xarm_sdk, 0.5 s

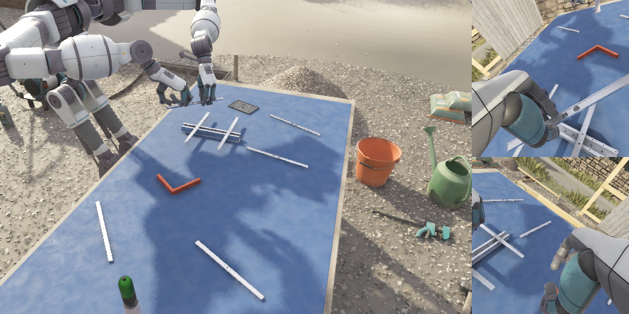R 624 -287 283, -7 6 -100, 98 18 -6, 14, tips 24 34 134, 26 82 135, 9 54 93. L 631 -10 175, -12 -7 -99, -77 64 5, 10, tips 22 -42 153, 34 -72 155, 9 -72 155. Base. Camera 1240 -1422 968, -24 77 -59, 95 31 2
right.set_servo_cartesian([624.0, -287.4, 283.0, -176.8, -4.2, 100.4])
right.set_gripper_position(97)
right.move_thumb(23.9, 34.2, 133.5)
right.move_index(26.0, 82.0, 135.1)
right.move_middle(8.6, 54.3, 92.6)
left.set_servo_cartesian([630.9, -10.3, 174.9, 177.2, -7.4, -129.3])
left.set_gripper_position(70)
left.move_thumb(22.1, -41.8, 153.4)
left.move_index(33.7, -71.8, 154.8)
left.move_middle(9.2, -72.1, 154.8)
base.move(0.0, 0.0, 0.0)

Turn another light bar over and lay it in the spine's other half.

right.set_servo_cartesian([615.8, -299.4, 284.6, -179.9, -0.2, 104.8])
right.move_thumb(24.0, 34.0, 133.6)
right.move_index(25.9, 81.2, 134.9)
right.move_middle(8.6, 54.5, 92.6)
left.set_servo_cartesian([608.7, -26.3, 155.9, 180.0, 0.1, -161.0])
left.set_gripper_position(0)
left.move_thumb(23.9, -56.7, 149.1)
left.move_index(32.8, -64.1, 152.6)
left.move_middle(8.2, -65.8, 151.6)
